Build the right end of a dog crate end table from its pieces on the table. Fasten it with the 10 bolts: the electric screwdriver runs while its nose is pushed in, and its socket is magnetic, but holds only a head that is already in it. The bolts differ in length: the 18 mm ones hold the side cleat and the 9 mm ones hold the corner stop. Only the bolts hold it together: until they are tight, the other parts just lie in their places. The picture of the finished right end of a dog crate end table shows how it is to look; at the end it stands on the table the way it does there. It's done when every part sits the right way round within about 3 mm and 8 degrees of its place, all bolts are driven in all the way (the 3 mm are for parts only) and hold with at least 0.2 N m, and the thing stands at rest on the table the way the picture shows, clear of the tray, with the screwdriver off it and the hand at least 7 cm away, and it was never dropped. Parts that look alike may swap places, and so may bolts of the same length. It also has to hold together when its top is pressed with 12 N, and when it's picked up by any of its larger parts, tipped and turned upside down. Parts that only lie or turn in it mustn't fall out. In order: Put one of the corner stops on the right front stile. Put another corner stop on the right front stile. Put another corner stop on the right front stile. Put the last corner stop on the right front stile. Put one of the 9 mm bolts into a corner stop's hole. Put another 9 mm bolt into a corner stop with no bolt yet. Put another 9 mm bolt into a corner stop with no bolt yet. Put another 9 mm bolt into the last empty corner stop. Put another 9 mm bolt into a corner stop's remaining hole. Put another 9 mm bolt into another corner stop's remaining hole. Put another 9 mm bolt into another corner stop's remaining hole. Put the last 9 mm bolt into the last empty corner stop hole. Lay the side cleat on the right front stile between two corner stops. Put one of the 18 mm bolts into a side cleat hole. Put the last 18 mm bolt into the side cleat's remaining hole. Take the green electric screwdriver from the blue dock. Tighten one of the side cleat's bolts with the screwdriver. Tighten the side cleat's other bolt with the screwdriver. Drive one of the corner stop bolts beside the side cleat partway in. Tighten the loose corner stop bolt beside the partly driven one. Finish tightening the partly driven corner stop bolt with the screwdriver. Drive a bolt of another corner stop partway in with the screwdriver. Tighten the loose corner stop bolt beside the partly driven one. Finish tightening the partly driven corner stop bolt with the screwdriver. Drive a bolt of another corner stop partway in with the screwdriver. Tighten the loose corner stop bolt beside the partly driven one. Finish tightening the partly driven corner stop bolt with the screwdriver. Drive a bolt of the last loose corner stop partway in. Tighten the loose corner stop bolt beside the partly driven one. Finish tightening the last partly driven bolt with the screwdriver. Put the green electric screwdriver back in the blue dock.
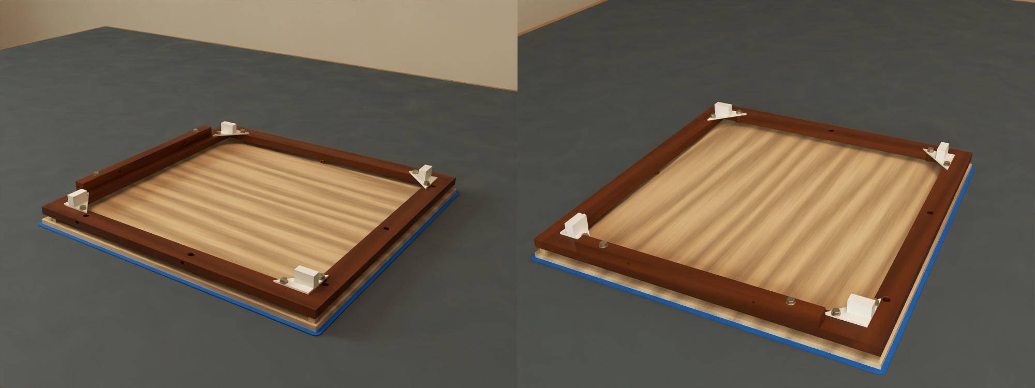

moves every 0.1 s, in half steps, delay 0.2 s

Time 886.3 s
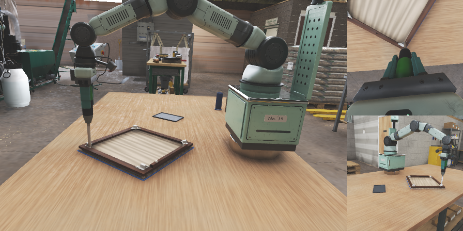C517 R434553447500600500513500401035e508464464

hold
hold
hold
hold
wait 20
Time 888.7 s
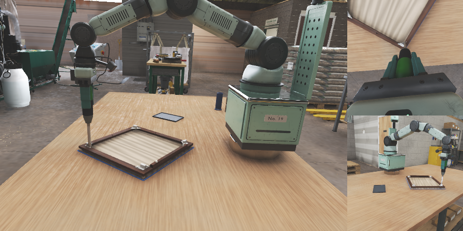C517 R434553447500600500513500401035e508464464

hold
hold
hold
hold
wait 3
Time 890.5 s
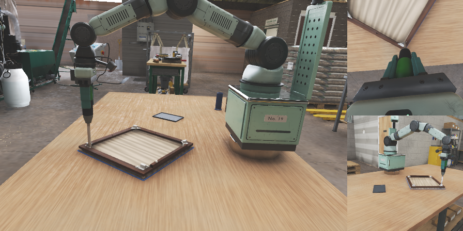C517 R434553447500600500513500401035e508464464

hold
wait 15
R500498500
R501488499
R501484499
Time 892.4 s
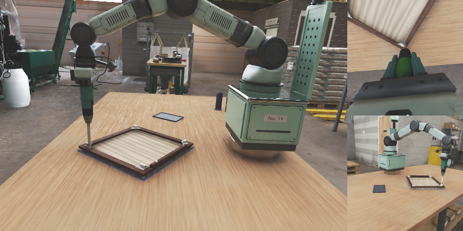C517 R434553447500600500513500401035e508464464

R503476503
R508474514
R516472532
R525472553
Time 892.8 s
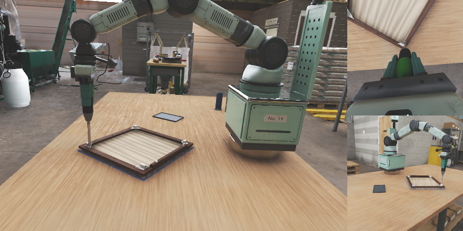C517 R435550447500600500513500401035e509462464

R533472573
R538476582
R539480586
R539488586
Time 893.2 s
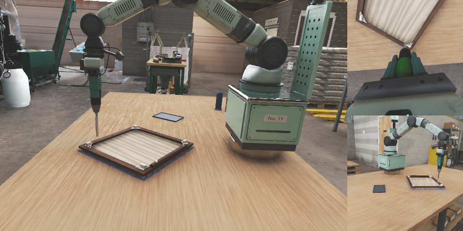C517 R440545458500600500513500401035e514453470

R540496581
R541502582
R541506582
R540512581
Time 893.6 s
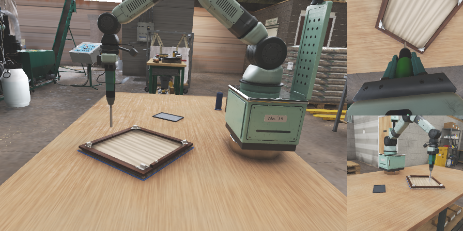C517 R448543477500600500513500401035e520443480

R536518576
R529516560
R521512540
R512506522
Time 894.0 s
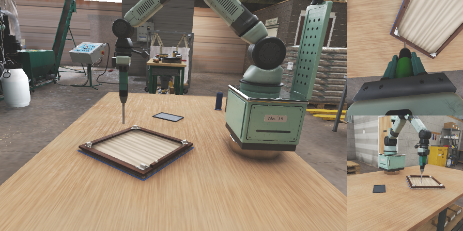C517 R457546495500600500513500401035e523439489

hold
hold
hold
hold
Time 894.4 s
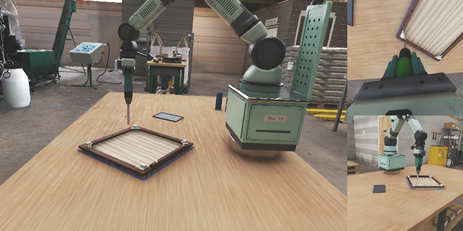C517 R460548500500600500513500401035e524439491

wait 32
R506498500
R520502501
R525506501
R517510501
R507512502
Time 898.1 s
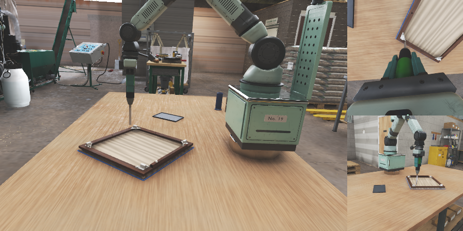C517 R463548500500600500512500401035e525438491

hold
hold
hold
hold
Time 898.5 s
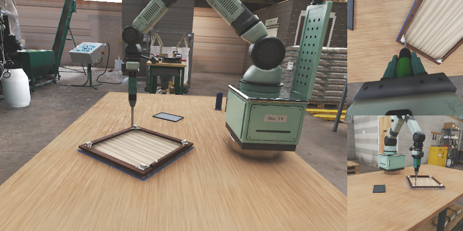C517 R464551500500600500512500401035e525438492

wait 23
R500500500
R500502500
R500504500
R500504500
hold
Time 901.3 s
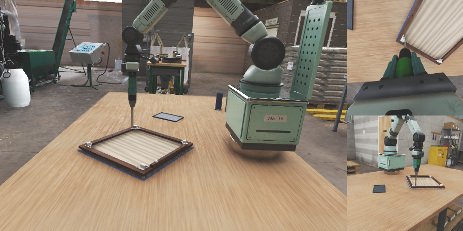C517 R464551500500600500512500401035e525438492

hold
hold
R500500503
R500500506
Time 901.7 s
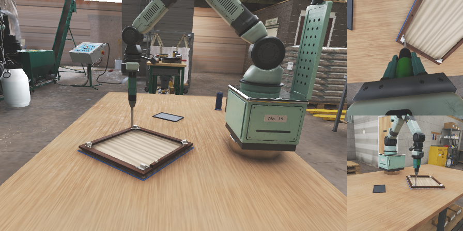C517 R464551500500600500512500401035e525438492

R498500507
R497500506
R496500501
hold
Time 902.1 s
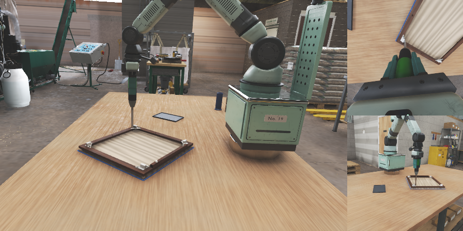C517 R464551501500600499512499401035e525439493

R499500496
R502498496
R503498497
R504500499
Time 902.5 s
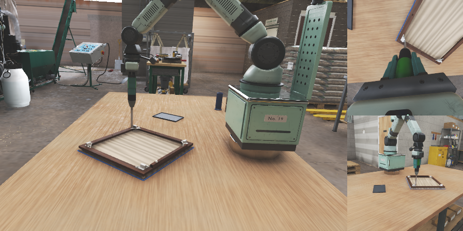C517 R463551501500600499512499401035e525439492

R504500502
R504500504
R503498506
R501500504
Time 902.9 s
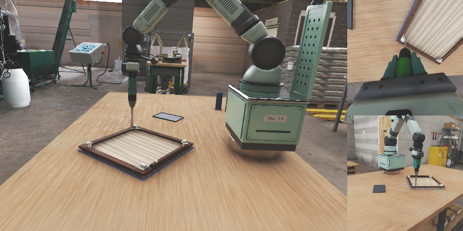C517 R464551500499600500513500401035e525438492

R497500503
hold
R499500499
R500500497
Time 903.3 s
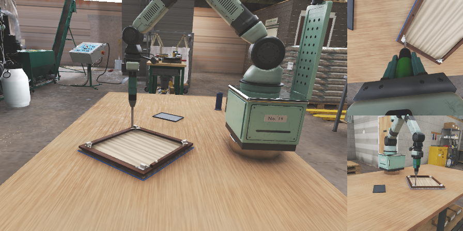C517 R464551501500600499512499401035e525438492

hold
hold
hold
hold
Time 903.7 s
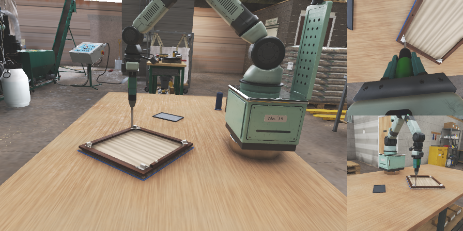C517 R464551501500600500512500401035e525438492

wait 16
R500500500
R500504500
R501508501
R503508503
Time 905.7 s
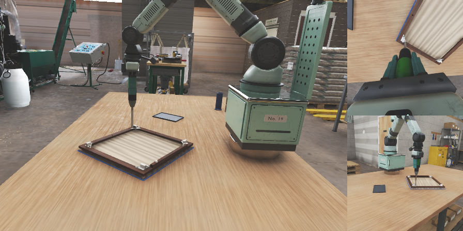C517 R464551501500600499512500401035e525438492

R503510500
R503510500
R501510501
hold
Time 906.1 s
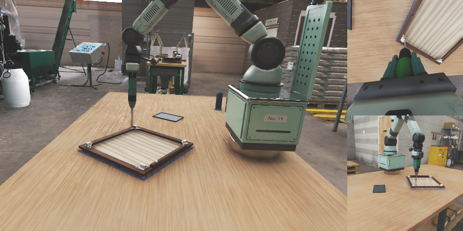C517 R464552501499600499512499401035e525439493

hold
hold
hold
hold
hold
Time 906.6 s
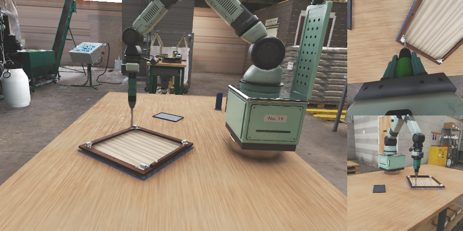C517 R464552501499600499512499401035e525439493

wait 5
R503506500
R501504501
R501502501
R501502501
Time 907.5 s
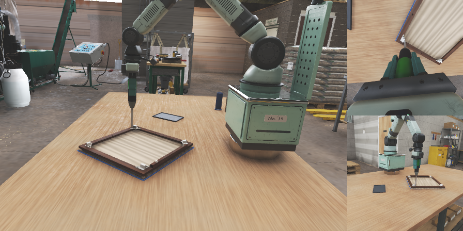C517 R464552501499600499512499401035e525439493

hold
hold
hold
hold
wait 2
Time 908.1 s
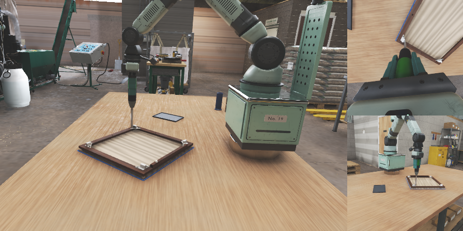C517 R464552501499600499512499401035e525439492

hold
hold
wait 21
R501500501
R500496500
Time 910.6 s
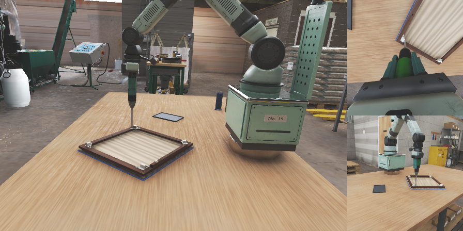C517 R464552501499600499512499401035e525439492

hold
R500498500
hold
hold
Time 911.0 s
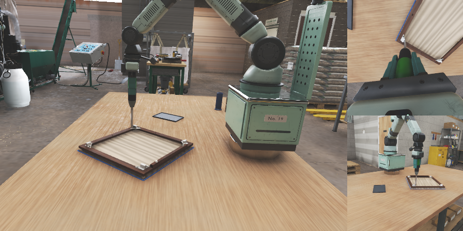C517 R464551500500600500512500401035e525439492

hold
hold
hold
hold
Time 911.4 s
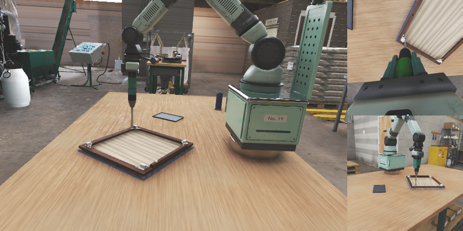C517 R464551501500600500512500401035e525438492

R499500499501502499500
R493500496506502495500
R490500493509500492500
R490500490509500492500
